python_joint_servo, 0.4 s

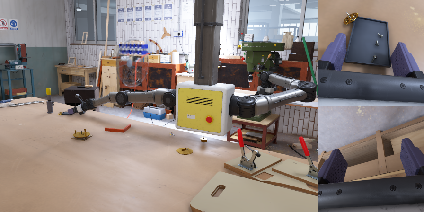R joints 109 53 -93 108 109 -99 77, 469 -262 172, -8 3 -100, -34 -94 0, 93. L joints 5 89 -97 20 85 -12 -78, -2 1082 33, -22 92 -32, 97 23 0, 78. Torso joints 116. Base. Camera -1530 -545 557, 85 47 -22, 49 -87 1
right.servo_j([1.898, 0.928, -1.629, 1.893, 1.907, -1.723, 1.339])
right.gripper.move(0.093)
left.servo_j([0.085, 1.557, -1.701, 0.353, 1.480, -0.208, -1.355])
left.gripper.move(0.078)
torso.move(0.116)
base.move(0.000, 0.000, 0.000)

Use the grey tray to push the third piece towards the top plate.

right.servo_j([1.897, 0.927, -1.629, 1.896, 1.907, -1.721, 1.342])
left.servo_j([0.059, 1.538, -1.703, 0.307, 1.637, -0.261, -1.467])
left.gripper.move(0.068)
